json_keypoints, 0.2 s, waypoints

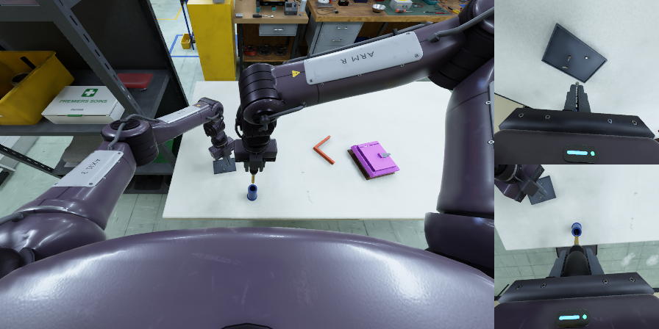R 377 -21 281, 0 0 -100, 2 -100 0, 35. L 520 89 63, -25 -19 -95, 62 -78 0, 2. Base. Head 0 60. Camera 123 2 746, 50 0 -87, 0 -100 0
{"right": {"points": [377.8, -20.5, 401.3, 376.9, 6.3, 281.2, 377.8, -48.3, 281.4]}, "left": {"points": [549.5, 112.3, 176.9, 526.5, 80.7, 62.9, 513.0, 97.8, 63.0]}, "base": [0.0, 0.0, 0.000], "head": [0.000, 1.048]}

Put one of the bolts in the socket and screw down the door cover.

{"right": {"points": [377.8, -18.9, 402.1, 377.3, -9.6, 282.0, 377.6, -29.6, 282.1]}, "left": {"points": [549.4, 113.2, 176.7, 525.9, 82.2, 62.7, 513.5, 98.0, 62.8]}, "base": [3.0, -12.5, 0.001], "head": [0.000, 1.049]}
